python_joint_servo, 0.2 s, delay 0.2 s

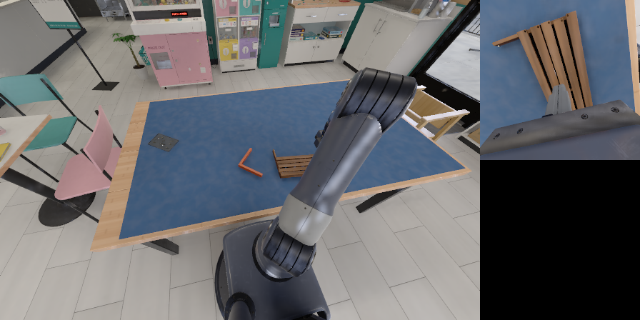R joints 44 42 82 0 55 53, 410 -331 76, -1 0 -100, -99 11 1, 0. Torso joints 430. Base. Camera 13 140 687, 59 -12 -80, -20 -98 0
arm.servo_j([0.762, 0.739, 1.437, 0.001, 0.961, 0.918])
arm.gripper.move(0.000)
torso.move(0.430)
base.move(0.000, 0.000, 0.000)

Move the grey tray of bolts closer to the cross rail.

arm.servo_j([0.763, 0.739, 1.436, 0.002, 0.962, 0.916])
arm.gripper.move(0.005)
base.move(0.000, 0.009, 0.000)
